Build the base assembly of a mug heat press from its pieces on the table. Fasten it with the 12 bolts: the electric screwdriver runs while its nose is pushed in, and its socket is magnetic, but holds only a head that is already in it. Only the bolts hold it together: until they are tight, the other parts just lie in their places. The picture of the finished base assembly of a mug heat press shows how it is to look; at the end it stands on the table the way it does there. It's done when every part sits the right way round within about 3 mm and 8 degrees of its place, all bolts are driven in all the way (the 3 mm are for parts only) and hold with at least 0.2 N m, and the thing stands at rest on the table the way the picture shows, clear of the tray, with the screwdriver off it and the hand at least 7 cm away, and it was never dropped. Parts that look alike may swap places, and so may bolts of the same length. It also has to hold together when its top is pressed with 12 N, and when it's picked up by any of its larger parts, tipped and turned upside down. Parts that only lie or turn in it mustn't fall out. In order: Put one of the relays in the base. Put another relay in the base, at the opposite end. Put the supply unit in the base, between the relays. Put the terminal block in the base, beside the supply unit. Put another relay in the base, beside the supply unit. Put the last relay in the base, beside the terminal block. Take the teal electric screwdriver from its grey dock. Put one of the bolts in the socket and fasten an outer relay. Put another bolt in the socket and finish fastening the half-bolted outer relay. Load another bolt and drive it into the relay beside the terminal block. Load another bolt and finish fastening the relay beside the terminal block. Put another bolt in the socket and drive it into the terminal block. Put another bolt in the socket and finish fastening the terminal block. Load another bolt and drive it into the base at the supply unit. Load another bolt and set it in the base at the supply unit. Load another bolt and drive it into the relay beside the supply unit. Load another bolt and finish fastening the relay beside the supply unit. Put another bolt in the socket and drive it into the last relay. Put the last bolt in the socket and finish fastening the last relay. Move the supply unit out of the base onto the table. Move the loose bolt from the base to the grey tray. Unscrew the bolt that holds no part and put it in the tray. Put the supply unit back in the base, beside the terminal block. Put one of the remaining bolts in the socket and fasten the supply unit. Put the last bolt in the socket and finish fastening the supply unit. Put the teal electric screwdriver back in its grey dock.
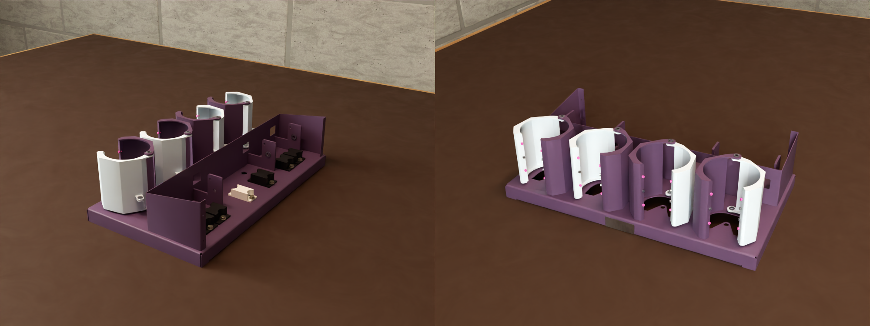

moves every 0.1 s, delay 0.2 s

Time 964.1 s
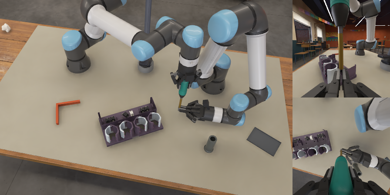C554 R543734434500600499599500511036 L545781435402499519519500598004

R501500500500459501500
R502499500500453501500
R502499500500453500500
R501499501500453500500
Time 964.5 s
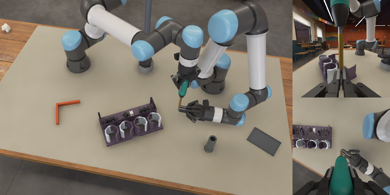C554 R543734435500600499588500548036 L545781435402499519519500598004

R501499501500457500500
R500498501500467500500
R500496501500479500500
R500493500500491500500
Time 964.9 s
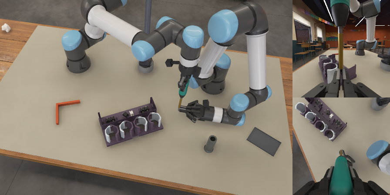C554 R544734435501600500539500592036 L545781435402499519519500598004

R500490500
R499488500
R499490500
R500495500
